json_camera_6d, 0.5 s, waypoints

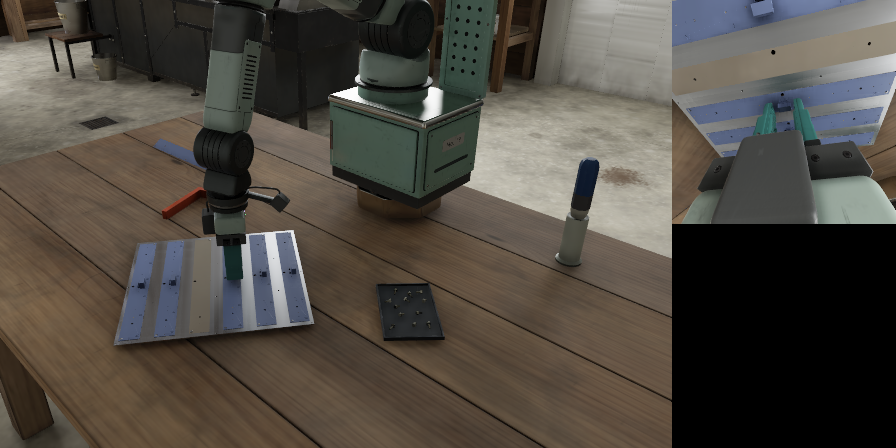R -181 77 1058, -1 88 48, -17 -48 86, 28. Camera 609, 0 -88 -48
{"arm": {"position": [-0.181, 0.077, 1.058], "rotation": [-0.985, 0.074, -0.154, -0.170, -0.478, 0.862], "gripper": 0.028}}

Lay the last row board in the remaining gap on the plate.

{"arm": {"position": [-0.207, 0.008, 1.100], "rotation": [-0.998, 0.029, -0.060, -0.066, -0.482, 0.874], "gripper": 0.028}}
